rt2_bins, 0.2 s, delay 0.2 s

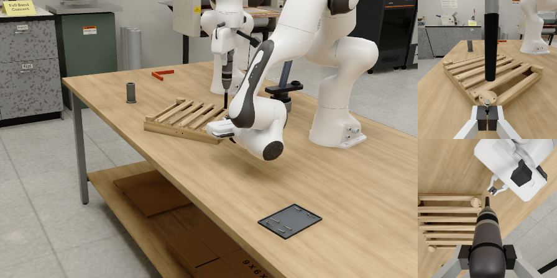R 456 249 322, 0 1 -100, 82 58 0, 35. L 461 272 119, -9 -100 0, -100 9 0, 2. Camera 1286 1488 658, -49 -79 -38, -86 52 3

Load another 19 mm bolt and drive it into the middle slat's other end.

0 129 132 124 128 128 128 255 128 128 128 128 128 128 255
